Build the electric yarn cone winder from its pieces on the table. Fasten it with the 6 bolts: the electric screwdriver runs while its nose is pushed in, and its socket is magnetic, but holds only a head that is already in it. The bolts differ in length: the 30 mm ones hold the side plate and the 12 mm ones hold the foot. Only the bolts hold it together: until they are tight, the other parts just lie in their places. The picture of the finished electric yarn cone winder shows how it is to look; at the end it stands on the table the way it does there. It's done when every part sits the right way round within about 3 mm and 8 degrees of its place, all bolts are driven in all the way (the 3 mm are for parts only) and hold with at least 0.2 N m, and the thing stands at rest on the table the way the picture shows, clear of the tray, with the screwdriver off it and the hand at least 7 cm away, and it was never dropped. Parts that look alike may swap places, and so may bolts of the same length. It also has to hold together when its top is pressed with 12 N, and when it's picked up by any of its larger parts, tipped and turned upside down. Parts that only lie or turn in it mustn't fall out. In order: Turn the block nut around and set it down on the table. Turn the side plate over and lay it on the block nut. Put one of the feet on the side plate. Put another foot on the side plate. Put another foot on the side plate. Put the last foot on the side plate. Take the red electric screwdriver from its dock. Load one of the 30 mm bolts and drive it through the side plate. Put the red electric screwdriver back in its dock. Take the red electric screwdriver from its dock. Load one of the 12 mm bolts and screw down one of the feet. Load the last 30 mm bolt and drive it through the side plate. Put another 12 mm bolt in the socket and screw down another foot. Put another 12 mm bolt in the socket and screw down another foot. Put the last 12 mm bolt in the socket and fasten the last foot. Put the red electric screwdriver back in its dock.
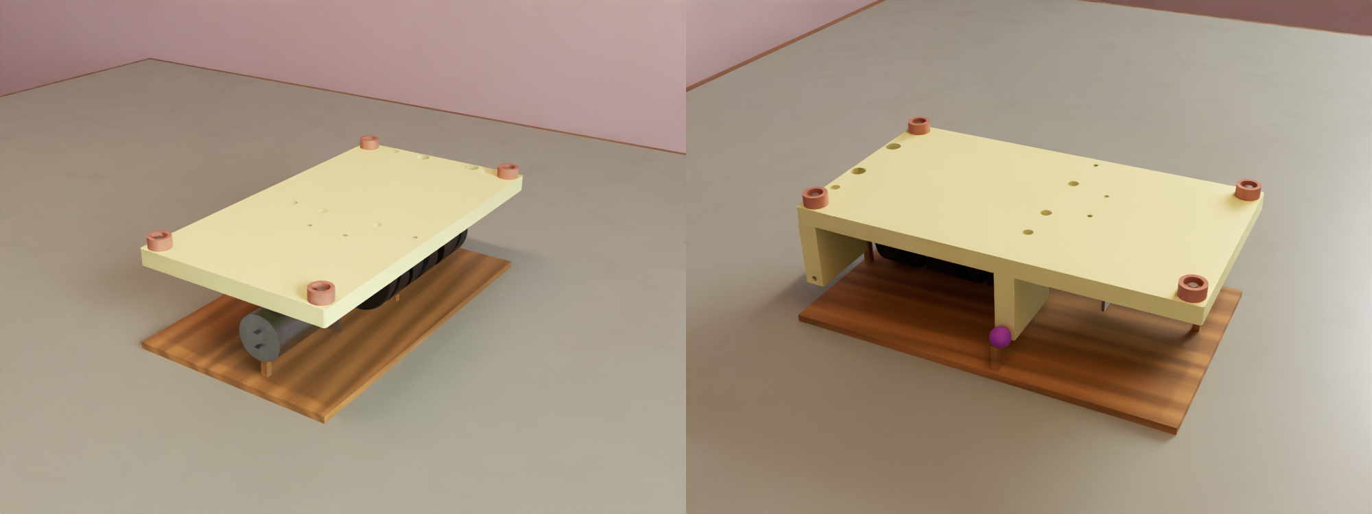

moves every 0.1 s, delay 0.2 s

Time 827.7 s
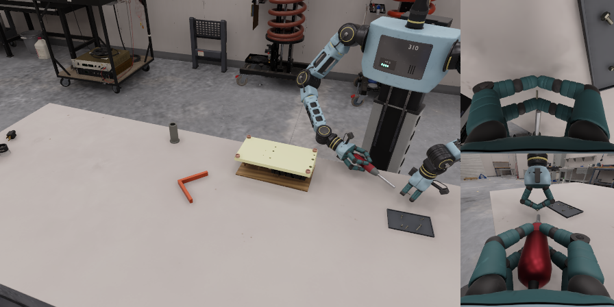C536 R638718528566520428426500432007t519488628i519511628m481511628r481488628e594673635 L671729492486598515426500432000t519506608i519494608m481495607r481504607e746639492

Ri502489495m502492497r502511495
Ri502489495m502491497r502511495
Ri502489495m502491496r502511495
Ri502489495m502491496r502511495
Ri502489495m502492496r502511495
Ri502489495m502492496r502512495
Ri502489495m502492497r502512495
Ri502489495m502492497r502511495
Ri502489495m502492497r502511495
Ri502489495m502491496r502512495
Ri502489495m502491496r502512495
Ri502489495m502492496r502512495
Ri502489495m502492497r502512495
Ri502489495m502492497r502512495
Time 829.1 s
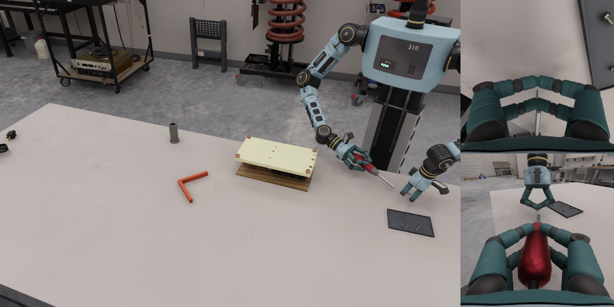C536 R638718528566520428426500432007t519488628i519511628m481511628r481488628e594673635 L671729492486598515426500432000t519506608i519494608m481495607r481504607e746639492

Ri502489495m502492497r502512495
Ri502489495m502492497r502512495
Ri502489495m502491496r502512495
Ri502489495m502491496r502512495
Ri502489495m502491496r502512495
Ri502489495m502492497r502512495
Ri502489495m502492497r502512495
Ri502489495m502492497r502512495
Ri502489495m502491496r502512495
Ri502489495m502491496r502512495
Ri502489495m502491496r502512495
Ri502489495m502492497r502512495
Ri502489495m502492497r502512495
Ri502489495m502492497r502512495
Ri502489495m502491496r502512495
Ri502489495m502491496r502512495
Ri502489495m502491496r502512495
Ri502490495m502492497r502512495
Ri502490495m502492497r502512495
Ri502489495m502492497r502512495
Ri502489495m502491496r502512495
R500498501498499501500i502489495m502491496r502512495
R501498500495498505500i502490495m502491496r502512494 L499500502
R502497498491496509500i502490495m502492496r502512494
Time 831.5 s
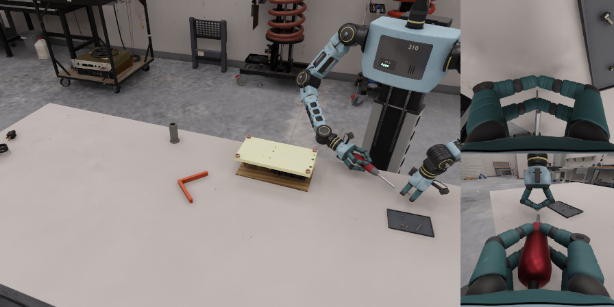C536 R638718528566520428427500432007t519488628i519511628m481511628r481488628e594673635 L671729492486598515426500432000t519506608i519494608m481495607r481504607e746639492

R503496496486494514500i502490495m502492496r502512494
R504495495483492517500i502489495m502492497r502511495
R505496494482492517500i502489495m502492497r502511495
R506497493485493514500i502489495m502492497r502511495
R506499494490495509500i502489495m502491496r502511495
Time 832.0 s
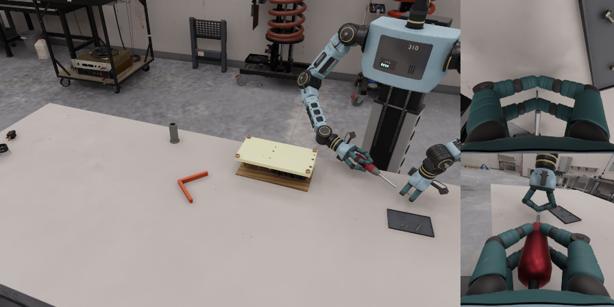C536 R639717526569519430433478429007t519488628i519511628m481511628r481488628e596675634 L671729492486598515427500432000t519506608i519494608m481495607r481504607e745639492

R504500495495498505500i502490495m502491496r502511495
Ri502490495m502492496r502511495
Ri502490495m502492497r502512495
R501499501i502489495m502492497r502512495
Ri502490495m502492497r502512495
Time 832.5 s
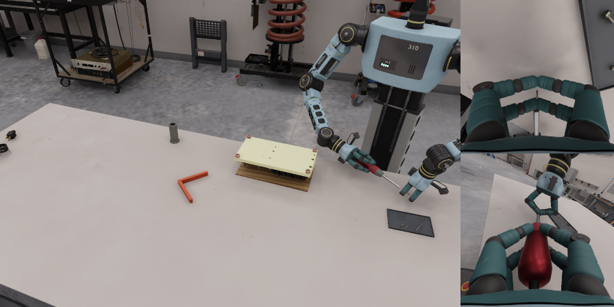C536 R641717524570519431440463429007t519488628i519511628m481511628r481488628e597676632 L671729492486598515426500432000t519506608i519494608m481495607r481504607e745639492

Ri502490495m502492497r502512495
Ri502490495m502492496r502512495
Ri502490495m502492496r502512495
Ri502490495m502492496r502512495
Ri502490495m502492497r502512495
Ri502490495m502492497r502512495
Ri502490495m502492497r502512495
Ri502490495m502492497r502512495
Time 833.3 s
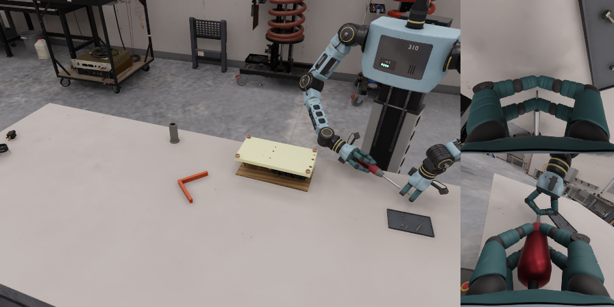C536 R641717524570519431440463429007t519488628i519511628m481511628r481488628e597676632 L671729492486598515427500432000t519506608i519494608m481495607r481504607e745639492

Ri502490495m502492497r502512495
Ri502490496m502492497r502512495
Ri502490495m502492496r502512494
Ri502490495m502492496r502512494
Ri502489495m502492497r502512495
Ri502489495m502492497r502511495
Ri502490495m502492497r502511495
Ri502490495m502492497r502511495
Ri502490495m502492497r502511495
Ri502490495m502492497r502511495
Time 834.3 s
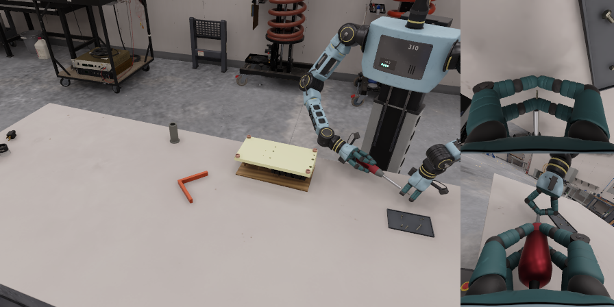C536 R641717524570519431440463429007t519488628i519511628m481511628r481488628e597676632 L671729492486598515426500432000t519506608i519494608m481495607r481504607e745639492

Ri502490495m502492496r502511495
Ri502490495m502492496r502511495
Ri502490495m502492496r502511495
Ri502490495m502492497r502511495
Ri502490495m502492497r502511495
Ri502490495m502492497r502511495
Ri502490495m502492497r502511495
Ri502490495m502492497r502511495
Ri502490495m502492497r502511495
Ri502490495m502492497r502511495
Ri502490495m502492496r502511495
Ri502490495m502492496r502511495
Ri502490495m502492496r502511495
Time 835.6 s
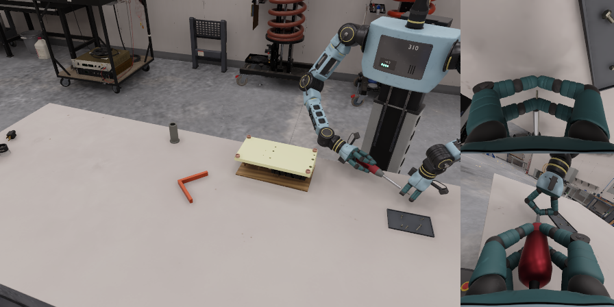C536 R641717524570519431440463429007t519488628i519511628m481511628r481488628e597676632 L671729492486598515426500432000t519506608i519494608m481495607r481504607e745639492

Ri502490495m502492497r502511495
Ri502490495m502492497r502511495
Ri502490495m502492497r502511495
Ri502490495m502492497r502511495
Ri502490495m502492497r502511495
Ri502490495m502492497r502511495
Ri502490495m502492497r502511495
Ri502490495m502492496r502511495 L500499503
Ri502490495m502492496r502511495 L499498505
Ri502490495m502492496r502511495 L498498505
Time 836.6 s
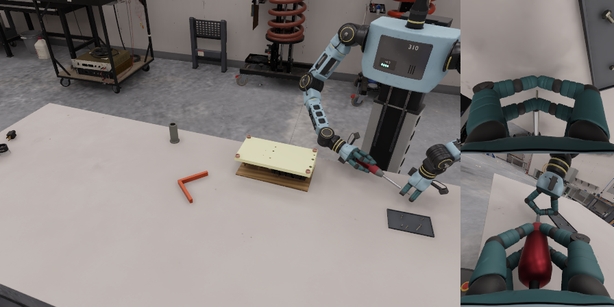C536 R641717524570519431440463429007t519488628i519511628m481511628r481488628e597676632 L671729492486598515427500432000t519506608i519494608m481495607r481504607e745639492

Ri502490495m502492497r502511495 L498498505
Ri502490495m502492497r502511495 L498498503497499503500
Ri502490495m502492497r502511495 L499499502495498506500
Ri502490495m502492497r502511495 L500499502493498507500
Ri502490495m502492497r502511495 L500499502494498507500
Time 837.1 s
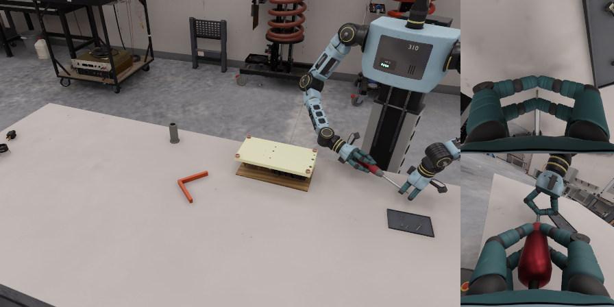C536 R641717524570519431440463429007t519488628i519511628m481511628r481488628e597676632 L670729493484598512427497432000t519506608i519494608m481495607r481504607e746639492

Ri502490495m502492497r502511495
Ri502490495m502492496r502511495 L500500501499500502500
Ri502490495m502492496r502511495 L499500501502501498500
Ri502490495m502492496r502511495 L499499501505502495500
Ri502490495m502492497r502511495 L499499501507502492500
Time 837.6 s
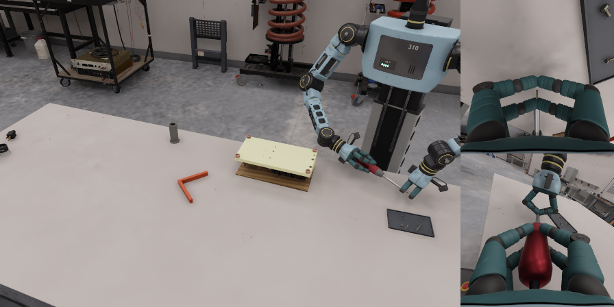C536 R641717524570519431440463429007t519488628i519511628m481511628r481488628e597676632 L670729493479597508428490431000t519506608i519494608m481495607r481504607e748639493

Ri502490495m502492497r502511495 L500498502508503490500
Ri502490495m502492497r502511495 L500498502508503490500
Ri502490495m502492497r502511495 L501498502508503491500
Ri502490495m502492496r502511495 L501499502506502493500
Ri502490495m502492496r502511495
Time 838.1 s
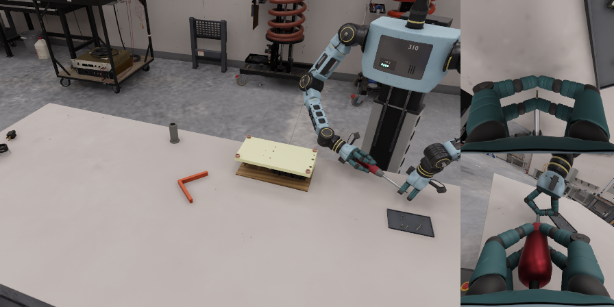C536 R641717524570519431440463429007t519488628i519511628m481511628r481488628e597676632 L670729494491598519426506433000t519506608i519494608m481495607r481504607e743640491

Ri502490495m502492496r502511495 L500500501500500500500
Ri502490495m502492497r502511495 L499500501497499503500
Ri502490495m502492497r502511495 L499499501494498506500
Ri502490495m502492497r502511495 L500499501492497509500
Ri502490495m502492496r502511495 L500498501491497510500
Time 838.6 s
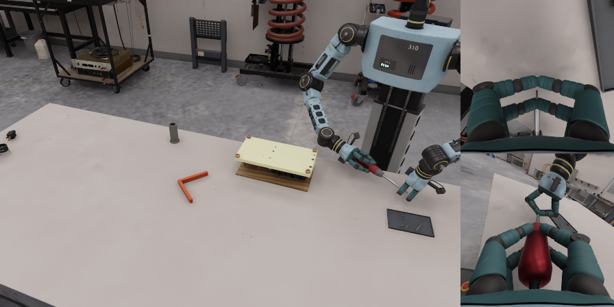C536 R641717524570519431440463429007t519488628i519511628m481511628r481488628e597676632 L670729494491598519426506433000t519506608i519494608m481495607r481504607e742640491

Ri502490495m502492496r502511495 L500498501491497510500
R500499501i502490495m502492496r502511495 L500498502492498509500
Ri502490495m502492497r502511495
Ri502490495m502492497r502511495 L501500502
Ri502490495m502492497r502511495 L500500502501500499500
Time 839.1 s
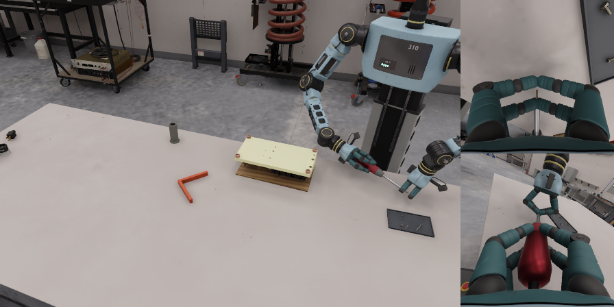C536 R641717524570519431440463429007t519488628i519511628m481511628r481488628e597676632 L669729493479598508428490431000t519506608i519494608m481495607r481505607e748639493

Ri502490495m502492496r502511495 L500500501504501496500e491499496
Ri502490495m502492496r502511495 L499499501506502493500
Ri502490495m502492496r502511495 L499499501506502493500
Ri502490495m502492497r502511495
Ri502490495m502492497r502511495
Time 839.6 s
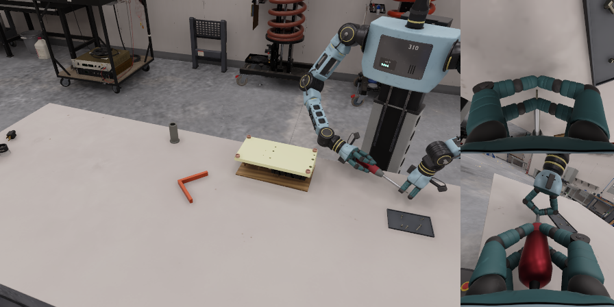C536 R641717524570519431440463429007t519488628i519511628m481511628r481488628e597676632 L669729494484598512427497432000t519506608i519494608m481495607r481505607e746639491

Ri502490495m502492497r502511495
Ri502490496m502492497r502511495
Ri502490496m502492497r502511495
Ri502490495m502492496r502511495 L500499501
Ri502490495m502492496r502511495
Ri502490495m502492496r502511495
Ri502490495m502492497r502511495
Ri502490495m502492497r502511495
Ri502490495m502492497r502511495
Ri502490495m502492496r502511495
Ri502490495m502492496r502511495
Ri502490495m502492496r502511495
Ri502490495m502492497r502511495
Ri502490495m502492497r502511495
Ri502490495m502492497r502511495
Ri502490495m502492497r502511495
Rt499505497i502490495m502492497r502511495
Ri502490495m502492496r502511495
Ri502490495m502492496r502511495
Ri502490496m502492497r502511495
Ri502490496m502492497r502511495
